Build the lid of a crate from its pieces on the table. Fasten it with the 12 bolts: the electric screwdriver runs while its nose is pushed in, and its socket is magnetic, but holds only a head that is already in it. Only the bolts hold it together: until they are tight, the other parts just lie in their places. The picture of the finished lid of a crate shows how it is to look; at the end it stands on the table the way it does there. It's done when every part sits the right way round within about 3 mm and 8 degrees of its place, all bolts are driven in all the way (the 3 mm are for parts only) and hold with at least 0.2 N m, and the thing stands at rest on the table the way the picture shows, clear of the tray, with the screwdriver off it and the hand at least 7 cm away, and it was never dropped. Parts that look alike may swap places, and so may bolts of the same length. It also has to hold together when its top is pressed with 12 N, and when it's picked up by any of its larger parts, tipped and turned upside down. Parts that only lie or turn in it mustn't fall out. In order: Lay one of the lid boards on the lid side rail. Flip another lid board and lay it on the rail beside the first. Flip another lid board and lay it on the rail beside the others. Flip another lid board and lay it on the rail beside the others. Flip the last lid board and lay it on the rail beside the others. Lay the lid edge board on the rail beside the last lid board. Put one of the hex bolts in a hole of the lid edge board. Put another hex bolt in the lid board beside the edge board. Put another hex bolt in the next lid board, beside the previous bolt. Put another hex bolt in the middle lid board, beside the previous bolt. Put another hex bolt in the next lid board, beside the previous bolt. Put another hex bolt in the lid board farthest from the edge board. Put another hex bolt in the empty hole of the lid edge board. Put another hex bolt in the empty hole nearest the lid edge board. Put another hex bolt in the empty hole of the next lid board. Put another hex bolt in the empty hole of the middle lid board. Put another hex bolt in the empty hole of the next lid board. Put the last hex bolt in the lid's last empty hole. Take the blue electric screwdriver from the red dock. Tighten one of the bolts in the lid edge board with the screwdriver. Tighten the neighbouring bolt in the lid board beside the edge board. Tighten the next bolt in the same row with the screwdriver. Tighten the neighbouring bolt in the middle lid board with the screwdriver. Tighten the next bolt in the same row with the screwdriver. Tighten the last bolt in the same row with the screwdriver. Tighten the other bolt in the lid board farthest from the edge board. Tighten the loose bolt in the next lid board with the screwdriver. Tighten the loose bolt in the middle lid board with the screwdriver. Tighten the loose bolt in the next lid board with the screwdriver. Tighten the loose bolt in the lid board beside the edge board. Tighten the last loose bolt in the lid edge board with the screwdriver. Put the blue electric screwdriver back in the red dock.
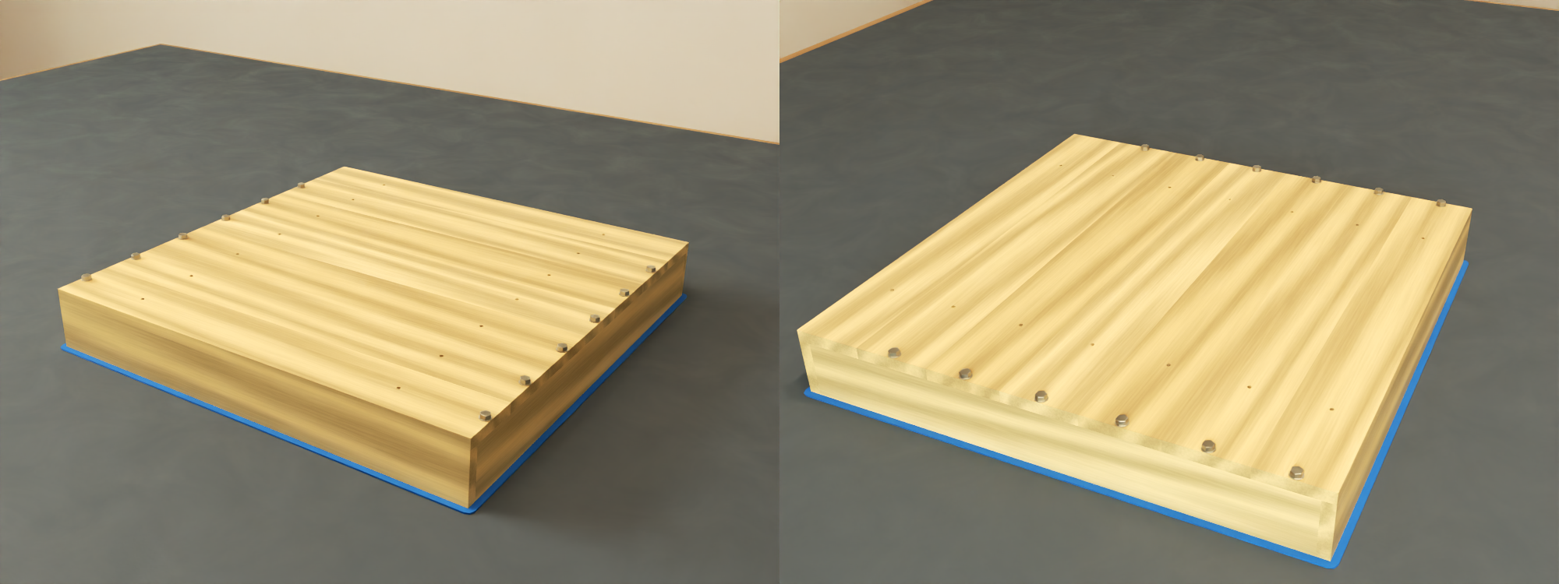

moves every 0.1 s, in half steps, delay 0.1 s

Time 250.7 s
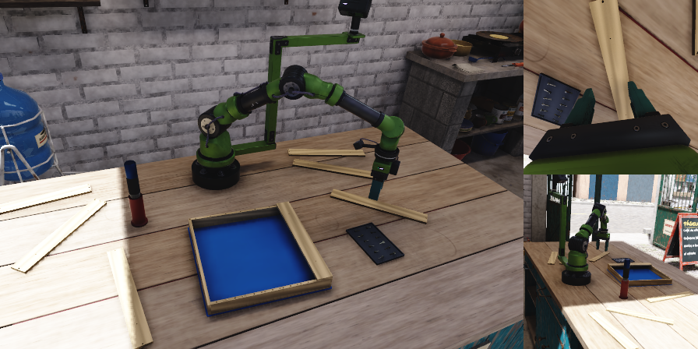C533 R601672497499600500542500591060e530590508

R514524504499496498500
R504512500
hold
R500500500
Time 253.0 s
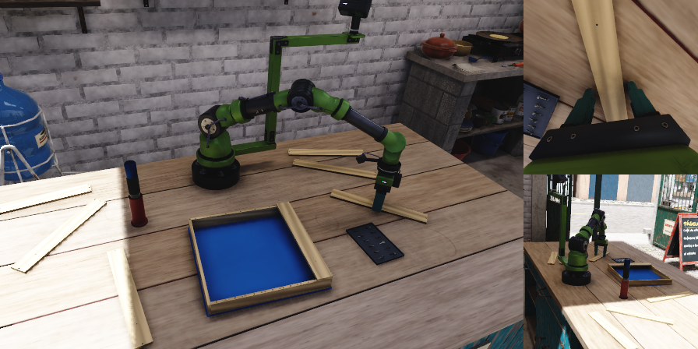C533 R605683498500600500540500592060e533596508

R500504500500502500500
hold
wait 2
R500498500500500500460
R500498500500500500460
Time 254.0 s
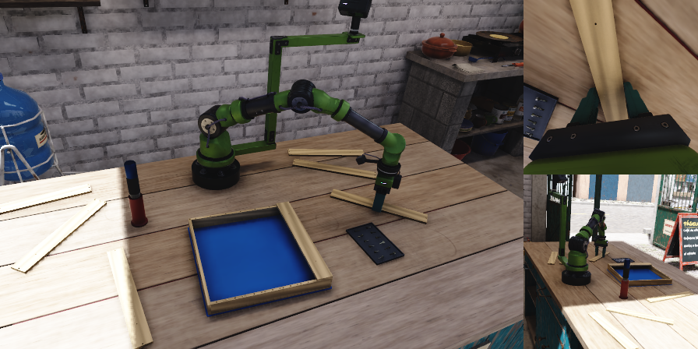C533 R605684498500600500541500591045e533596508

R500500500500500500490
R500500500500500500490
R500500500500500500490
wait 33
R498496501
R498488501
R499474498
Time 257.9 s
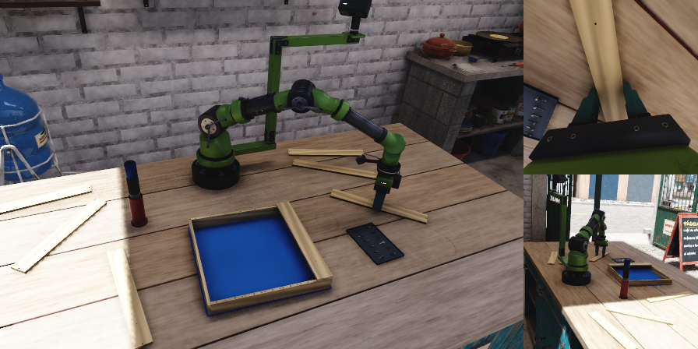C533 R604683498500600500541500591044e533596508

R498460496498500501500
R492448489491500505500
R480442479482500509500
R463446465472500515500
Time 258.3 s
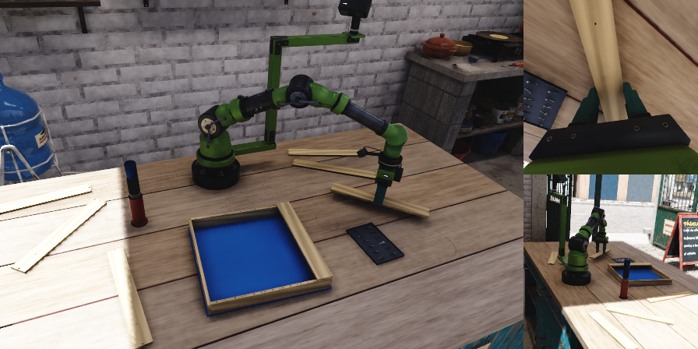C533 R603675497498600497541503591044e532592509

R449458450461502521500
R442466442454502524500
R438470438452502525500
R438470438451502526500e498488526
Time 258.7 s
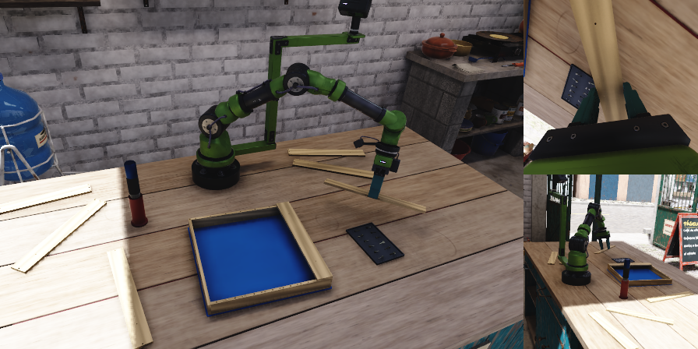C533 R594665487485594471539533586044e530586516

R438466438451504526500e499494514
R439460440451504526500e498494508
R439458440451502526500e497496504
R439458440451502526500e498498501
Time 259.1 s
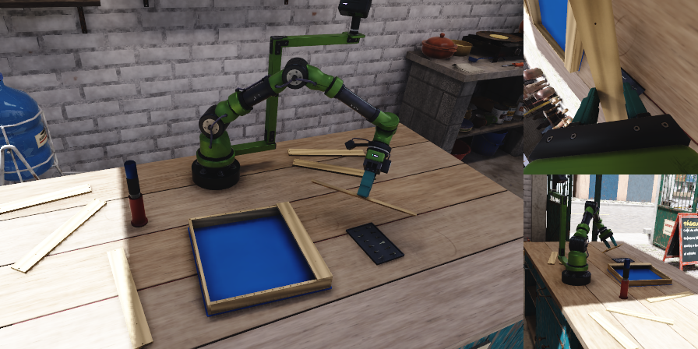C533 R580658474468573440531568567044e529583520

R439456442451502526500e501500497
R440454443451502526500e502502495
R441454445451502526500e502504492
R446458449454500524500
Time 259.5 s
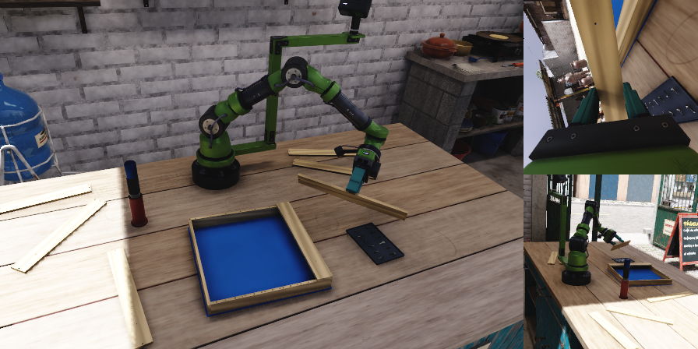C533 R567648461456540420516592536044e528583520

R455464458459500522500e506508499
R469474471470500516500
R478484480481502510500e502506492
R488492490
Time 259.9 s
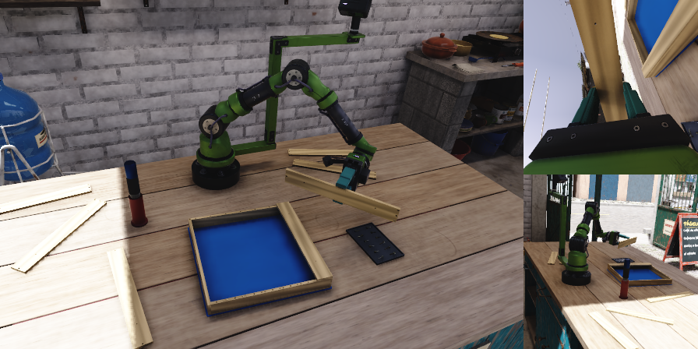C533 R557640452452507413501600508044e529584519

R496498497496500502500
hold
R500500500
hold
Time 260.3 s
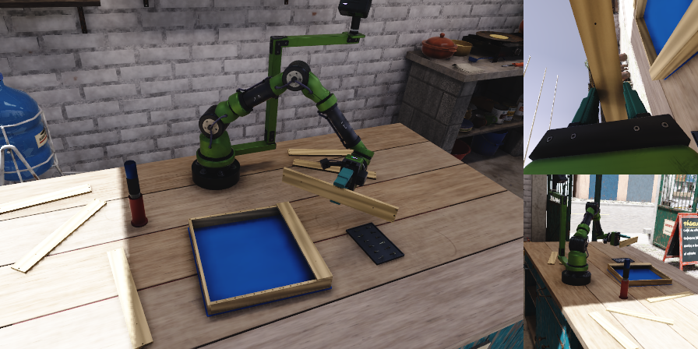C533 R556639451452502413499600503044e529585518

hold
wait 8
R497502499503502496500
R492506498508506494500
R484514495517510489500
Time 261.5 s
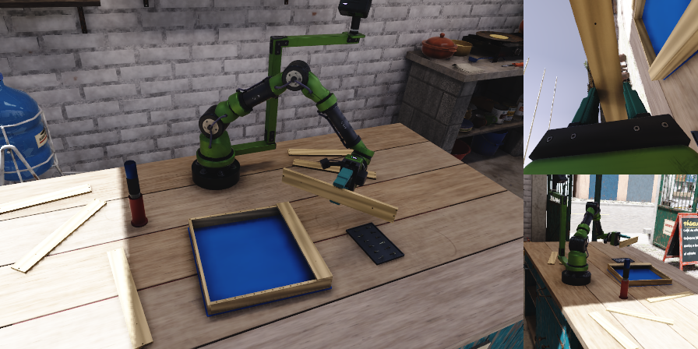C533 R555640451451504413500600505044e529584518

R474522494527514483500
R467528493535520477500
R461534491539524470500
R460536492539524468500
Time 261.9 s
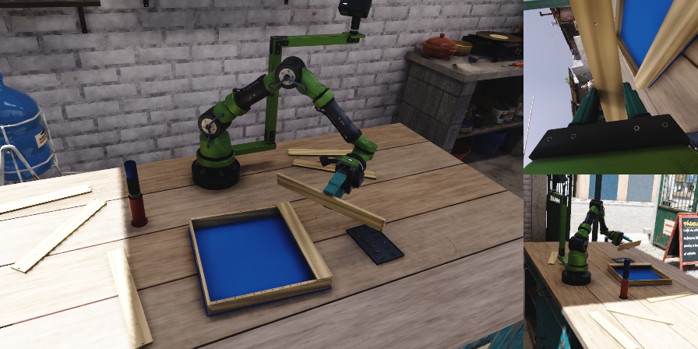C533 R549645449443530424516595525044e524580512

R460534494538524466500
R463534495538524464500
R465532494537524462500e436478452
R465530494533524460500
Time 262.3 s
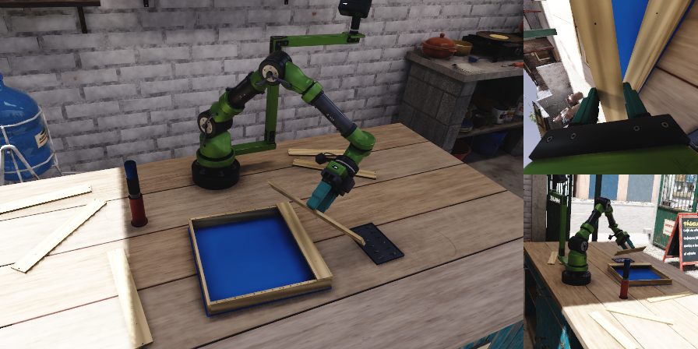C533 R541653448444564448546577545044e513575502

R465530494532526458500
R468530495529526457500
R468530492528524458500
R470528491527524456500
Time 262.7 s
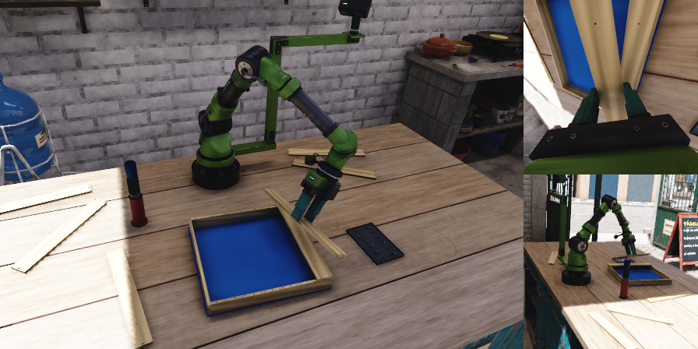C533 R533659446461589475575546547044e498570494

R473526492525524453500
R476526493521524455500
R476524493518522457500
R481524494513518466500
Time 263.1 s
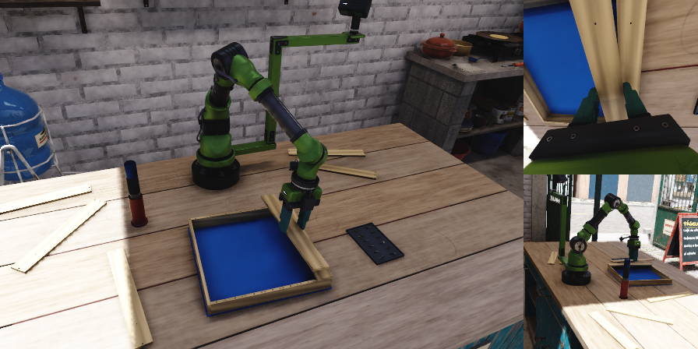C533 R527665444491600496592510537044e483568490

R486524496509514475500
R494522497506508486500
R497516499503502494500
R500508500
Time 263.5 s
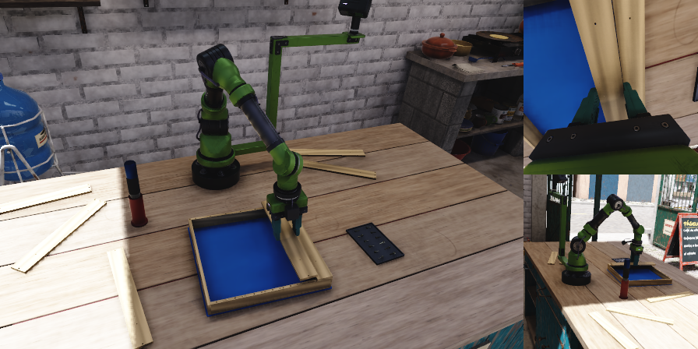C533 R525670444507600503595492529044e475568487

hold
hold
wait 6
R500502500499500498500
R501506502
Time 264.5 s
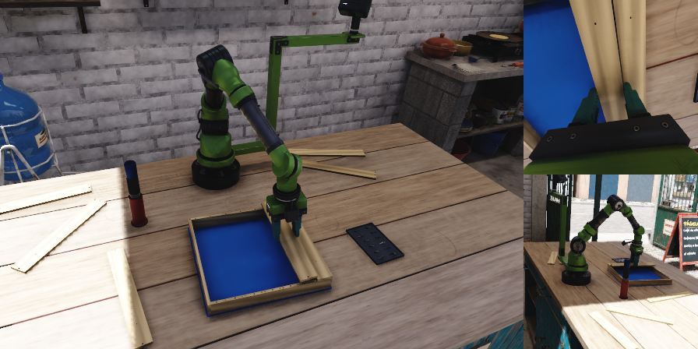C533 R525671444508600503595492530044e474569486

R499510503501502497500
R499512503503500496500
R500510500501500497500
R503506501
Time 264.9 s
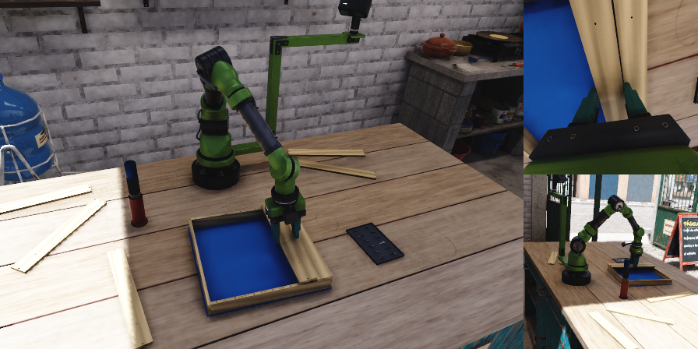C533 R525673444510599503595489529044e474570485

R503504501
R503502501
R503500501
hold
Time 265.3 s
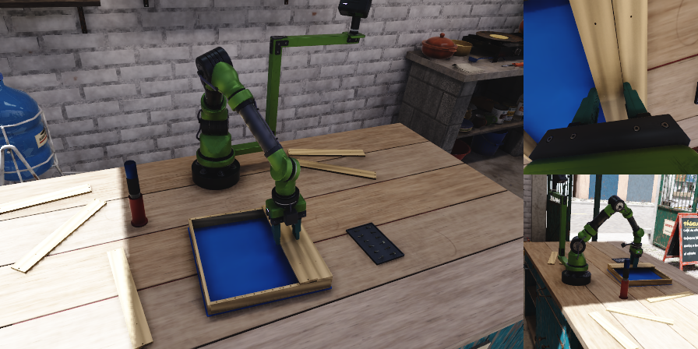C533 R525674444510599503595490529044e474570485

R503500501
R503500501
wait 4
R503500501502500499514
hold
hold
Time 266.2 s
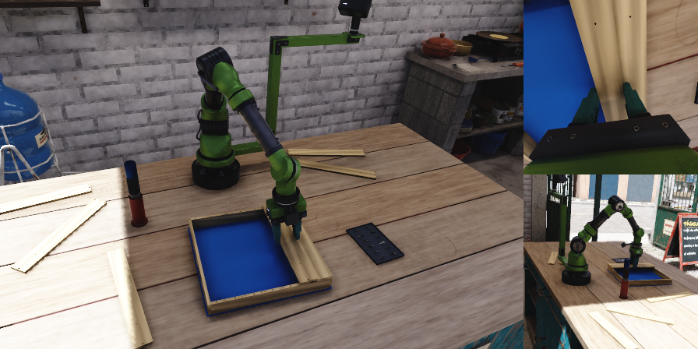C533 R526674444510599503595490529046e474570485

hold
R500498500
R500490500
R500480500
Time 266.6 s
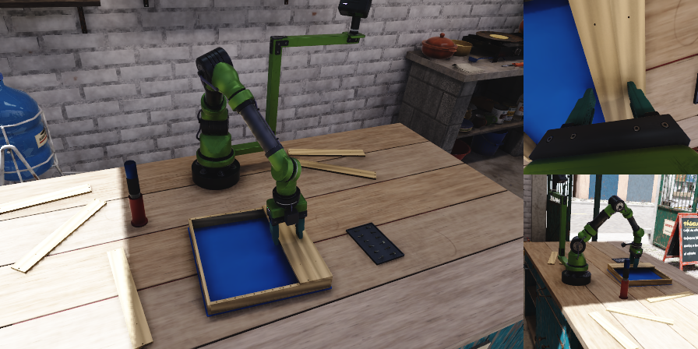C533 R526673444510599504595489529058e474570485

R500470500
R500468500
R500474500
R499484498
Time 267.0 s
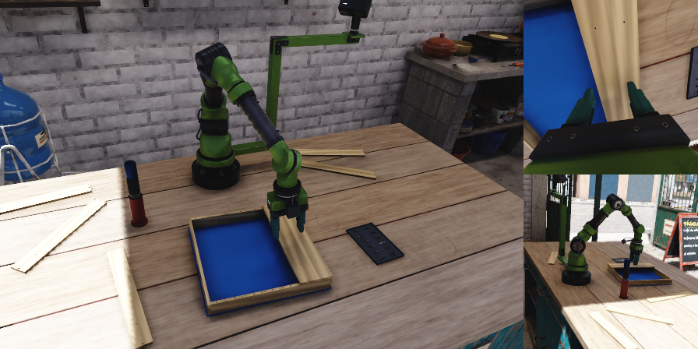C533 R526667444510599504595489529058e474568488

hold
hold
R501500502
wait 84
R500498500
R502492504500498500500
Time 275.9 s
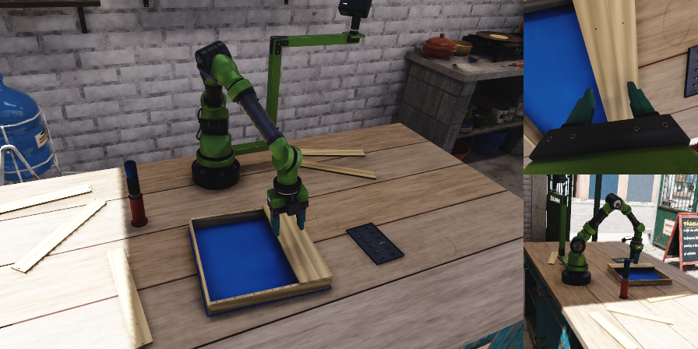C533 R526666444510599504595489529058e473567489

R510488510498496501500e497496506
R522488524498492501500
R536490542500488500505
R553498560501482502500
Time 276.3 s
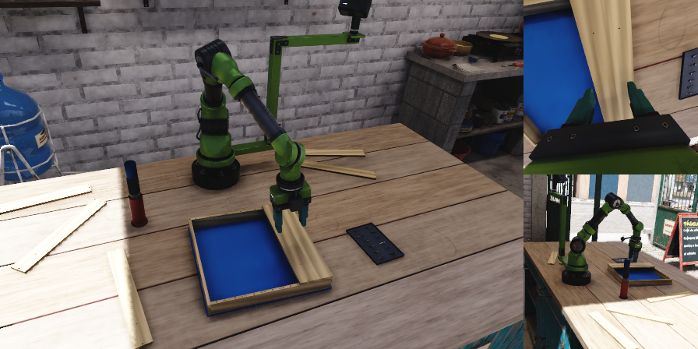C533 R528664447510599503594490532058e473566490

R561506572499480503500
R564508577499478503500
R564508577499478503505
R565510576498478501505
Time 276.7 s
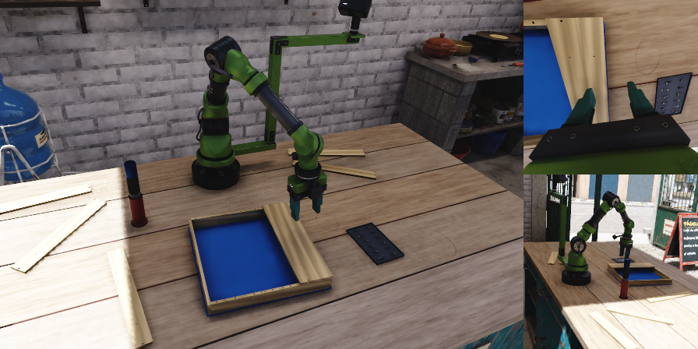C533 R541664462508600504589491545058e480565493

R567510575498476501505
R565510576499476503497
R565510576501478502500
R567510575500478500500e547518500
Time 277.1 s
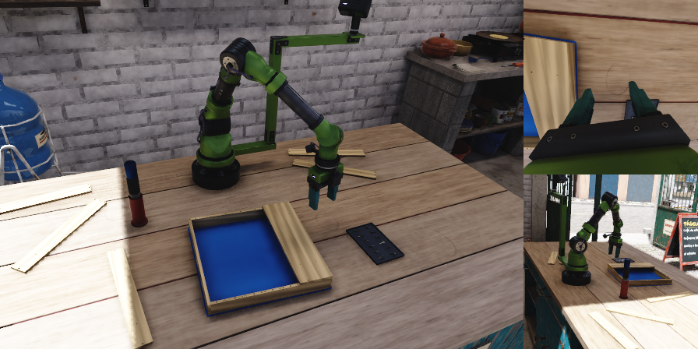C533 R555667478505600504579494560060e490567494

R567510575498476501500
R565510576498478501500
R565510576498478501500
R564510577498478501500
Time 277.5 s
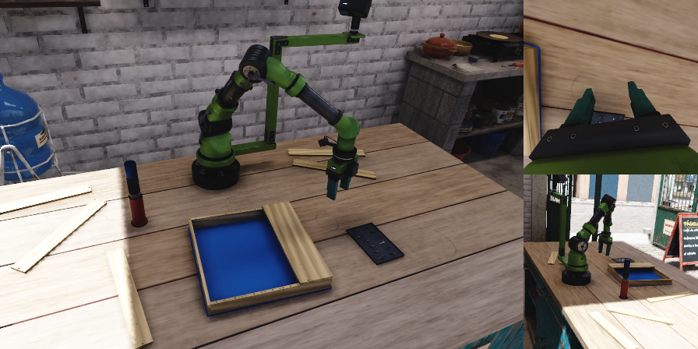C533 R570669495503600504568495573060e501571495

R565508576498476501500
R565508576498476501500
R566510578498478501500
R565510576498478501500e561542529
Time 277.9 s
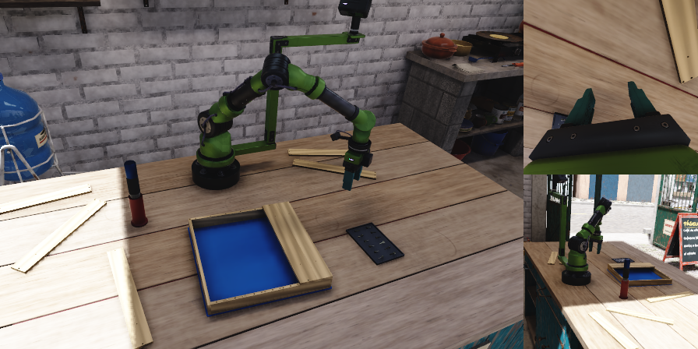C533 R584671512501600503554497584060e515577501

R566510573497478499500
R566510573499478498500
R565510574498478501500
R563512571498478501500
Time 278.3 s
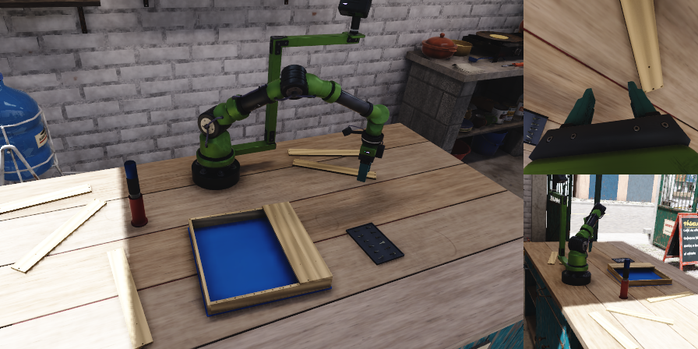C533 R600673530500600501538499593060e532590512

R553516562499480498500
R540520545499486498500
R527518529499492498500
R514514513
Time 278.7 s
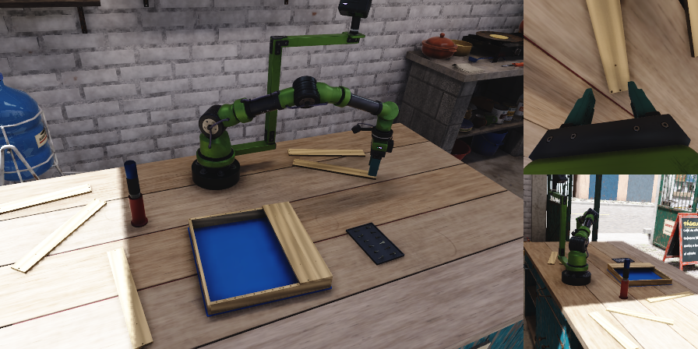C533 R610676541499600500526500597060e538598520

R505510504500498500500
hold
hold
hold
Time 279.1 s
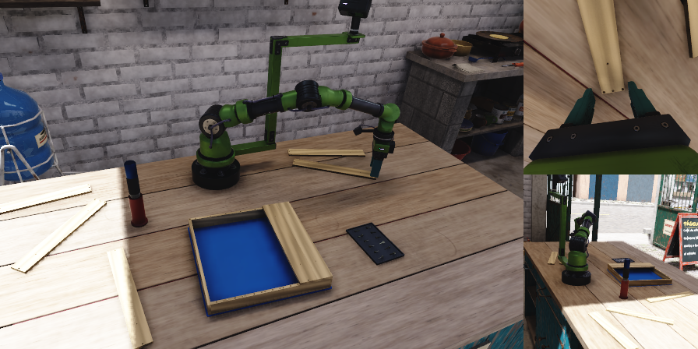C533 R612679543499600500524500597060e540601522

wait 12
R500502500
R501508502
R502516504
R502524504
R500524504
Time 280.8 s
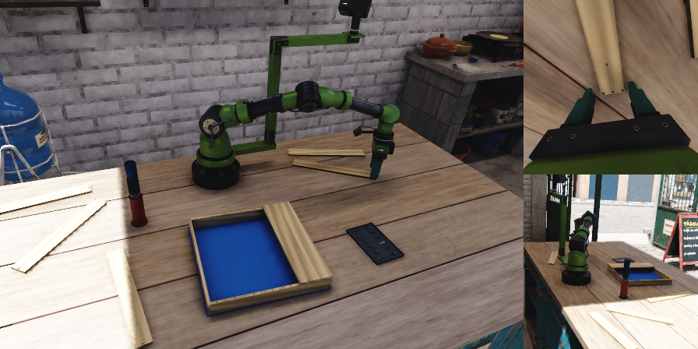C533 R612680544499600500524500597060e540602523

R499518503
R500510500
hold
hold
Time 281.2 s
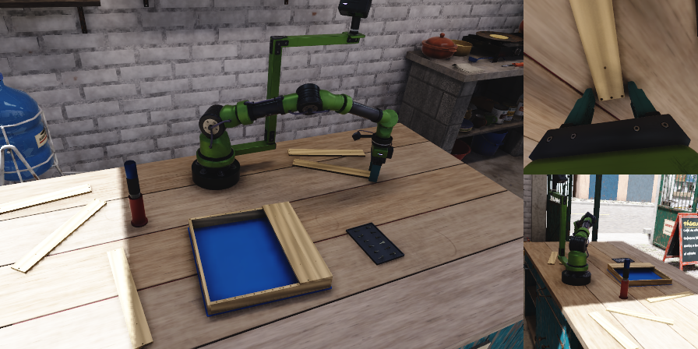C533 R612684544499600500524500597060e541604523

R500500500
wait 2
R500500500500500500497
R500500500500500500496
R500500500500500500509
hold
R500500500500500500497
hold
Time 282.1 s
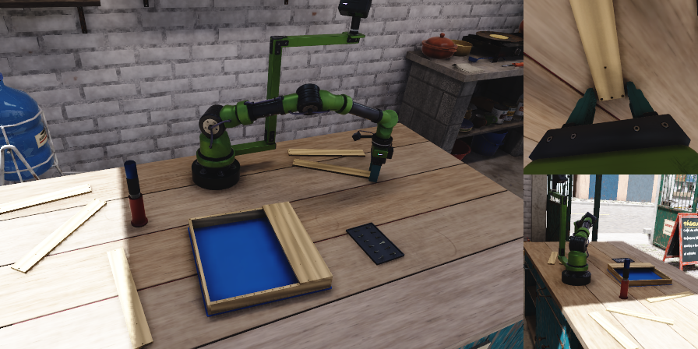C533 R612684544500600500524500597059e541604523

R500500500500500500497
R500500500500500500497
hold
hold
